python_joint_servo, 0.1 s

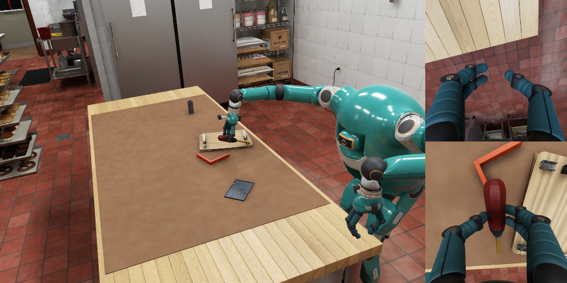R joints 47 82 -11 92 79 -87 110, 531 -479 872, 24 0 -97, -5 -100 -2, 24, tips 0 -21 145, 12 21 146, -12 21 146. L joints 69 105 -48 118 -79 80 -161, 410 398 893, 0 0 -100, -96 27 0, 29, tips 0 24 145, 12 -22 146, -12 -23 146. Torso joints 403. Base. Camera 1092 1040 1669, -26 -85 -45, -94 33 -7
right.servo_j([0.817, 1.431, -0.200, 1.612, 1.370, -1.516, 1.926])
right.gripper.move(0.024)
right.move_thumb(0.000, -0.021, 0.145)
right.move_index(0.012, 0.021, 0.146)
right.move_middle(-0.012, 0.021, 0.146)
left.servo_j([1.209, 1.833, -0.829, 2.052, -1.379, 1.401, -2.806])
left.gripper.move(0.029)
left.move_thumb(0.000, 0.024, 0.145)
left.move_index(0.012, -0.022, 0.146)
left.move_middle(-0.012, -0.023, 0.146)
torso.move(0.403)
base.move(0.000, 0.000, 0.000)

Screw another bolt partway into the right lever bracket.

right.servo_j([0.703, 1.478, -0.088, 1.601, 1.370, -1.376, 1.865])
right.gripper.move(0.009)
right.move_thumb(0.000, 0.001, 0.136)
right.move_index(0.012, 0.003, 0.140)
right.move_middle(-0.012, 0.004, 0.140)
left.servo_j([1.209, 1.833, -0.829, 2.051, -1.377, 1.402, -2.807])
left.move_index(0.012, -0.023, 0.146)
